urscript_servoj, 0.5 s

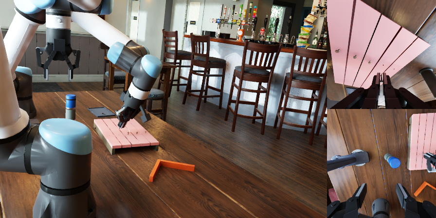R joints 58 -21 116 96 90 -21, 125 -60 1044, 0 0 -100, 98 -17 0, 64. L joints 48 31 85 92 102 161, 374 -54 854, -13 44 -89, -94 -34 -3, 6. Camera -118 -1096 1239, 52 81 -27, 85 -52 10
servoj([1.0199, -0.3652, 2.0323, 1.6745, 1.5749, -0.3752]) # right
rq_move(63) # right
servoj([0.8339, 0.5481, 1.4907, 1.6012, 1.7731, 2.8059]) # left
rq_move(237) # left

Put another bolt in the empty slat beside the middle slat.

servoj([1.0190, -0.3657, 2.0326, 1.6748, 1.5737, -0.3762]) # right
servoj([0.8391, 0.5732, 1.5000, 1.6352, 1.7669, 2.8138]) # left
rq_move(255) # left
